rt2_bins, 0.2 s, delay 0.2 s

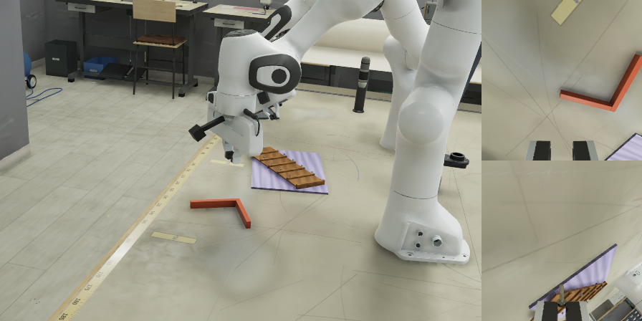R 509 -274 75, -47 44 -77, -85 3 53, 6. L 481 470 200, 0 0 -100, 68 -74 0, 17. Camera 202 1715 701, 19 -91 -37, -97 -23 7

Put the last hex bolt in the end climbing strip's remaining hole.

0 122 160 130 166 117 151 255 128 128 128 128 128 128 202
